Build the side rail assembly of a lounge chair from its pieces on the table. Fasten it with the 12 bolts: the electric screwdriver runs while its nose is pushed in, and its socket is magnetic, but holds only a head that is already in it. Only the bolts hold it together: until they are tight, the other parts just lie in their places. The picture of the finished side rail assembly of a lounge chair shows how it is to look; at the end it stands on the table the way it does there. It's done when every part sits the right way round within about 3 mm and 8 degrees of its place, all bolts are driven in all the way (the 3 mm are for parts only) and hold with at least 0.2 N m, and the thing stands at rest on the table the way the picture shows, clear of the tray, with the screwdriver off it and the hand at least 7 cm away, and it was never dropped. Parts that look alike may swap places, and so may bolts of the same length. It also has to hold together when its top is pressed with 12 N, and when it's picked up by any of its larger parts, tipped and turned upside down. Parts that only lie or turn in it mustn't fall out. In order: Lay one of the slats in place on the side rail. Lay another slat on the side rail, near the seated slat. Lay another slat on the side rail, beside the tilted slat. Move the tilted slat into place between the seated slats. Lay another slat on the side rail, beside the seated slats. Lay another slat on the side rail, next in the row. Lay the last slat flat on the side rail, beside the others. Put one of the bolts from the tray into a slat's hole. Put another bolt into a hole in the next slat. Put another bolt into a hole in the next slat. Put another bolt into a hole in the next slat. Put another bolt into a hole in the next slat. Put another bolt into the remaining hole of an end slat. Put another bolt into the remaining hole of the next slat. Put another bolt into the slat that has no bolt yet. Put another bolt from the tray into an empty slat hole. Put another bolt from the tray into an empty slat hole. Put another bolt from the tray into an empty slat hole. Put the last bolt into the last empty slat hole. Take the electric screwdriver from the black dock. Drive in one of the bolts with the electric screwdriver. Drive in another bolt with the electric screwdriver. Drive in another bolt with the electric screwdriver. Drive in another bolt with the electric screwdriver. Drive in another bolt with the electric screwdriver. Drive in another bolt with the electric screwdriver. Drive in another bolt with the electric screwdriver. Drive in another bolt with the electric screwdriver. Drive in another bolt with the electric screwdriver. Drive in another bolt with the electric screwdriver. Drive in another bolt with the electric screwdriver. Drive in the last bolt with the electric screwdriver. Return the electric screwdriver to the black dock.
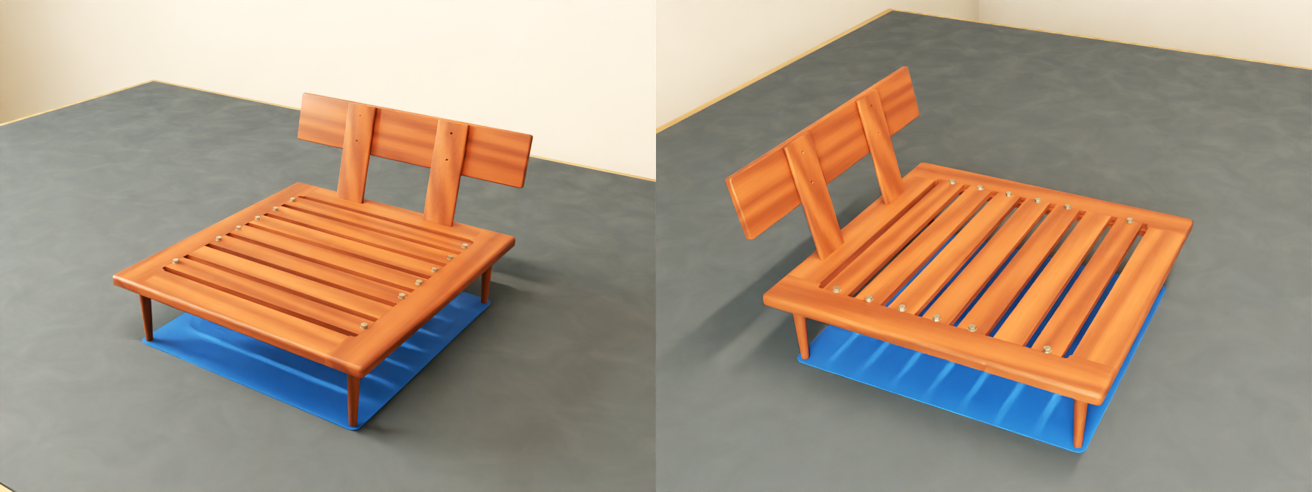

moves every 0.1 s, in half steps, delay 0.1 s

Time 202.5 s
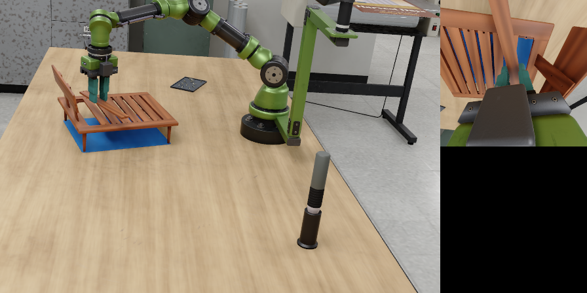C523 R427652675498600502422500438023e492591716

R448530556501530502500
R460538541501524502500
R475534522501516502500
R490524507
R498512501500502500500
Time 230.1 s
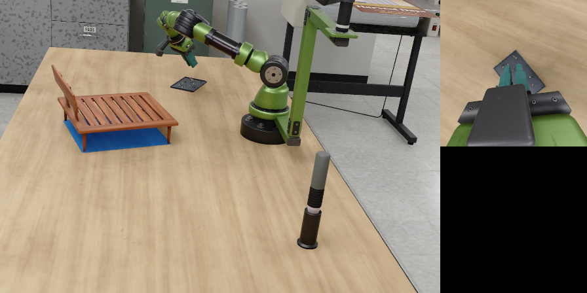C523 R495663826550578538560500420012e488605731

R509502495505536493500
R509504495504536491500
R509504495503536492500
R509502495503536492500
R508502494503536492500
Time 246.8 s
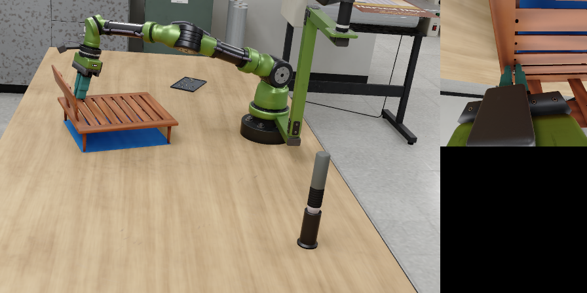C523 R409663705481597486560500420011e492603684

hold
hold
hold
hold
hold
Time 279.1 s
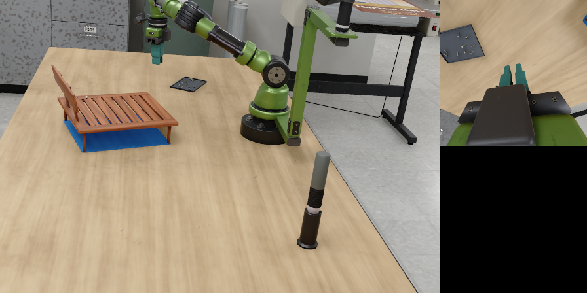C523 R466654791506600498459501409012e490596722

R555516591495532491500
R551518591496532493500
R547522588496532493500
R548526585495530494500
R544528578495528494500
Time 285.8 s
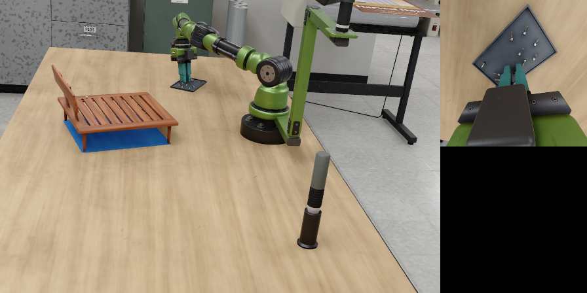C523 R488681828514598485424501436012e501620762

hold
R500500500500500500500
hold
hold
hold
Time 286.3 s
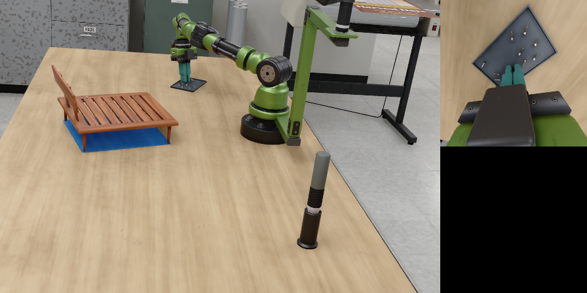C523 R488681828514598485424501435006e501620762

hold
R502496499500496500500
R504490498500492500500
R502488499500490500500
R502492499500486500500
R504496500500478500500
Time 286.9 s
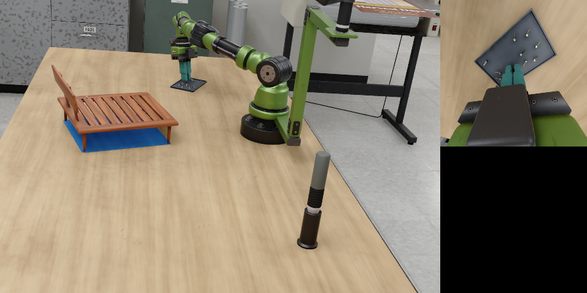C523 R488680828515598486429501429006e500618761

R508500498500472500500
R510500497500468500500
R511500499502464499500
R511500499502462499500
R512500496500462500500
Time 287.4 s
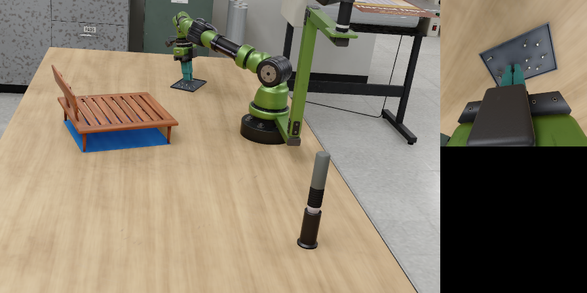C523 R491679827519598492454501411006e498615757

R511500495500464500500
R510498497500464500500
R510500497500464500500e490490480
R510502497500464500500
R510500497500466500500
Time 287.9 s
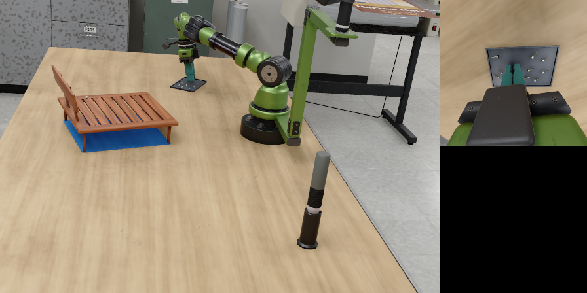C523 R494680827520598499488501401006e495611752

R510500497500468500500
R505500497500474500500
R504500498500480500500
R502502499500484500500
R502504499500486500500
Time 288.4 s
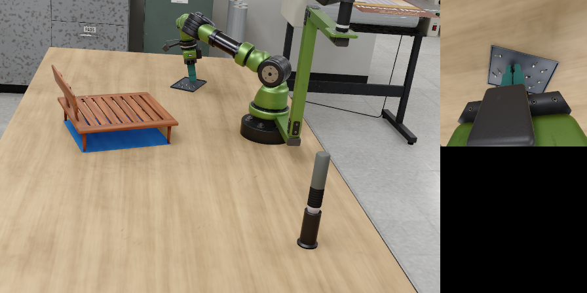C523 R495680826520598503511501401006e494608749

R503508501502488499500
R503510501500492500500
R502508499500496500500
R502502499
hold
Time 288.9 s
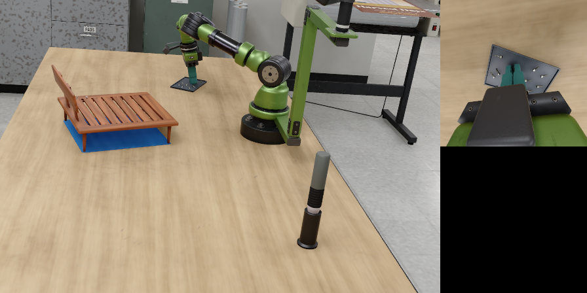C523 R496681826520598505517501402006e494608748

hold
hold
hold
hold
R500500500500500500515
R500500500500500500506
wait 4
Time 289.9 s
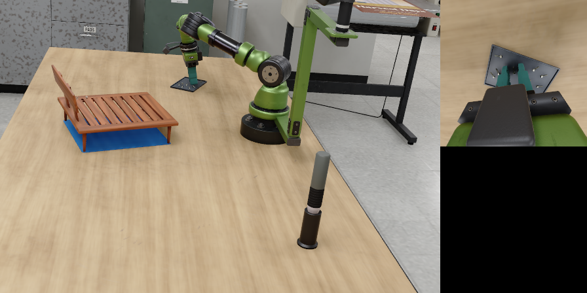C523 R496681826520598505517501402012e494608748

hold
R502500499499500494500
R503498501502500486500
R503496501503500479500
R503496501503500471500
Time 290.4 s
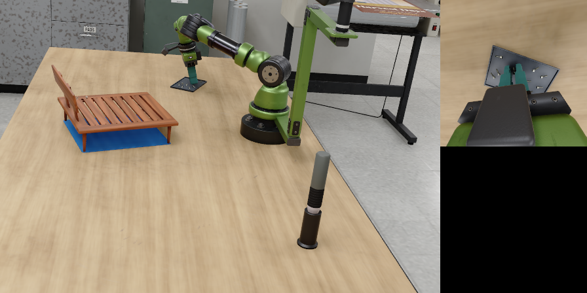C523 R496681826529595506517501402012e493611748

R503496501505500466500
R500496500507500465500
R500496500507500465500
R502496499506500463500
R502498499506500463500
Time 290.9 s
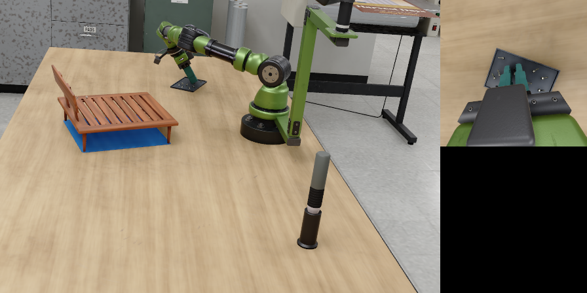C523 R497680826559580511517500402012e491622749

R501498502505500466500
R501498502505500470500
R500500500504500478500
R499500498503500485500
R499500498502500490500
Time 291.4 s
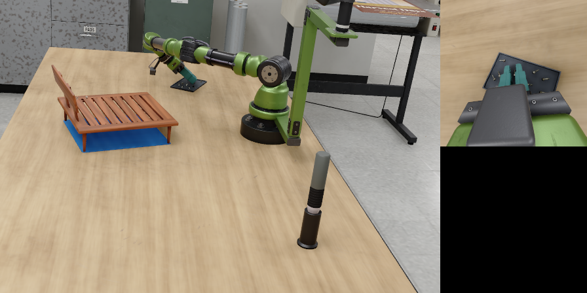C523 R497679826576563514518500402012e494632753

R500500500
R503502501499500498500
hold
R500500500
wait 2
R500500500500500500488
hold
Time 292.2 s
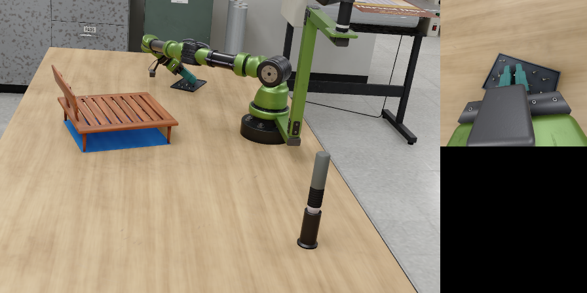C523 R497679826578561514518500402012e494633754

hold
hold
hold
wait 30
R498492501
R498478501
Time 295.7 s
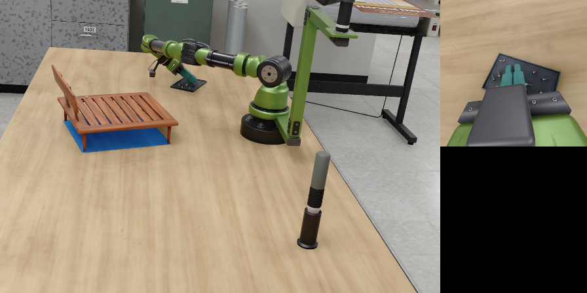C523 R497679826578561514518500402006e494633754

R491458491498496505500
R482440473497492513500
R469436453497490517500e463438418
R460446435497488520500
R450456424495488521500
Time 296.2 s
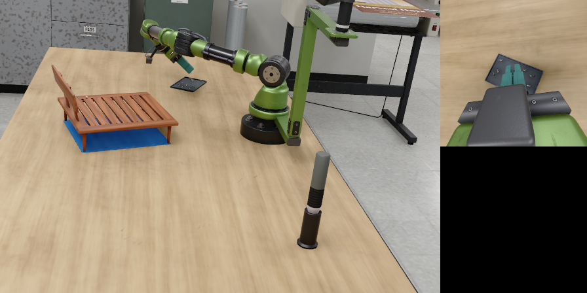C523 R490665817569570518525501403006e487619738

R448464421493488522500
R446470420492488520500
R444474421491488522500
R445478418491486522500
R447482413491486522500
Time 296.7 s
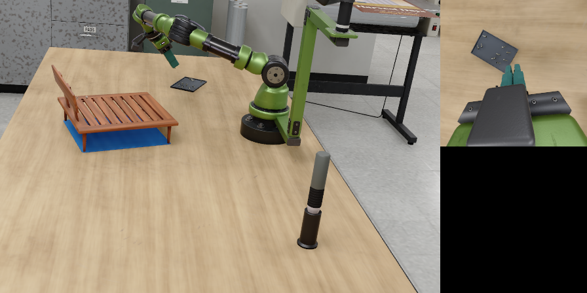C523 R475657795550584520537501407006e486604716

R447482410489486522500e514464430
R447480413489486522500
R445482414489486522500
R441486411487486522500
R442490408487486522500
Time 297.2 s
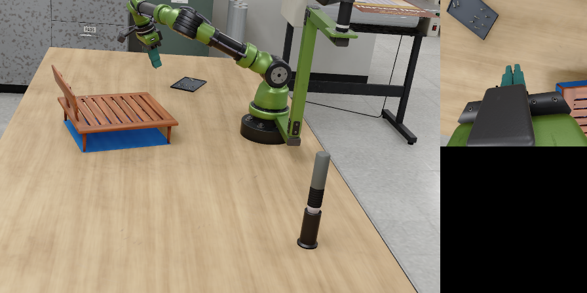C523 R460652771528595517549501413006e491595700

R445494409486486521500
R446494411486488521500
R447490413486486521500
R447490413486486521500
R447494408485486519500e516492469
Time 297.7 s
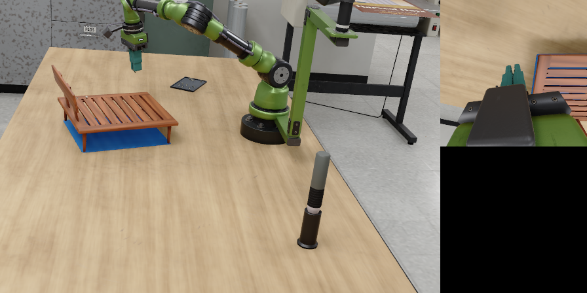C523 R445650746507600506560501420006e498589689

R445498409485486519500
R442504413485488519500
R444508416484488517500
R446516415483488515500
R456524426487490514500
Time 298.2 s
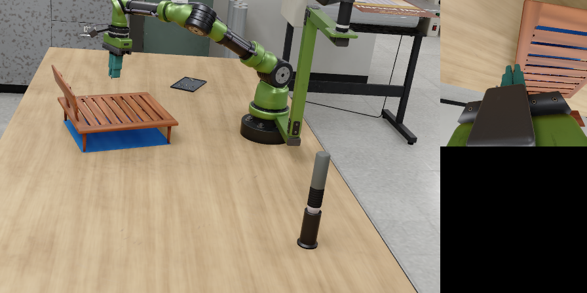C523 R430651722491599492569500428006e499589684

R470532446490490512500
R484534468493494508500
R493532486496498505500e495516489
R496520497
R498508501
